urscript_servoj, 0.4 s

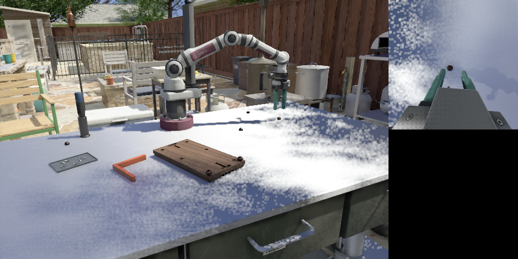R joints -72 59 59 -21 74 55, 166 506 70, 1 -1 -100, -4 -100 1, 40. Camera 1343 -471 444, -88 37 -31, 40 92 -3
servoj([-1.2603, 1.0354, 1.0217, -0.3719, 1.2842, 0.9524])
rq_move(128)

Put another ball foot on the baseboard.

servoj([-1.2792, 1.1197, 0.9564, -0.3510, 1.2550, 0.9649])
rq_move(114)
